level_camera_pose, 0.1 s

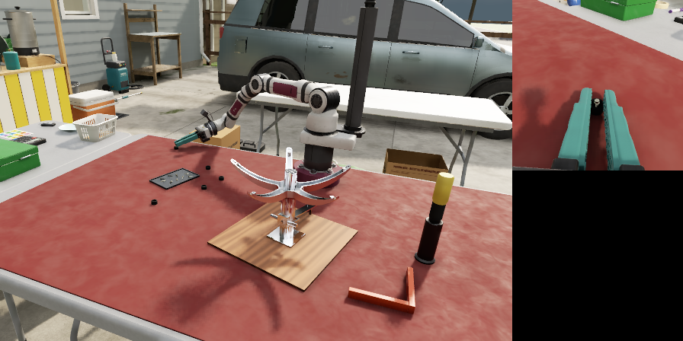R -318 532 1481, -86 31 -41, -42 2 91, 13. Camera 557, 1 40 92, 100 -3 0
R420633620414531459458502591013

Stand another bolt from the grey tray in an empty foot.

R420631620
